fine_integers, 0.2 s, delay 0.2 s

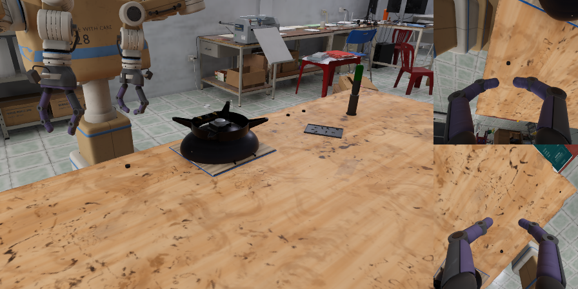R 465 -249 237, 12 -19 -97, -83 -56 1, 46, tips 0 -31 146, 0 31 147. L 314 1 170, 6 -16 -98, 94 34 1, 22, tips 0 20 130, 0 -19 131. Base. Camera 1277 -407 542, -71 56 -43, 62 78 0
46523,-24870,23700,26625,-14181,2971,4581,0,-3137,14561,0,3104,14693,31397,64,17036,17226,24470,-1424,2171,0,1975,12989,0,-1856,13055,0,0,0

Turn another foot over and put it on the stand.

46456,-25105,23671,26648,-14197,2963,4594,0,-3135,14566,0,3097,14699,31330,-157,17048,17238,24478,-1386,2176,0,1987,12991,0,-1810,13056,-448,-7945,-310
